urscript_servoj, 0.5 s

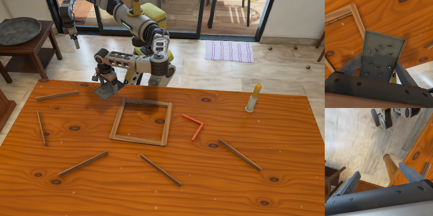R joints 116 74 -110 127 -81 90 -118, 337 -287 184, 0 0 -100, 17 99 0, 110. L joints 110 52 -106 117 -79 84 -107, 387 196 181, 0 0 -100, 17 -98 1, 96. Torso joints 358. Base. Camera 795 1129 1171, -41 -49 -77, -77 64 0
servoj([2.0210, 1.2898, -1.9128, 2.2211, -1.4207, 1.5708, -2.0621]) # right
rq_move(0) # right
servoj([1.9240, 0.9091, -1.8542, 2.0477, -1.3795, 1.4729, -1.8709]) # left
rq_move(33) # left
set_torso([0.358])
set_base([0.000, 0.000, 0.0000])

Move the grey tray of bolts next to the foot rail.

servoj([2.0211, 1.2921, -1.9130, 2.2230, -1.4216, 1.5706, -2.0625]) # right
servoj([1.7841, 0.7403, -1.8778, 1.9020, -1.4712, 1.3660, -1.9111]) # left
rq_move(70) # left
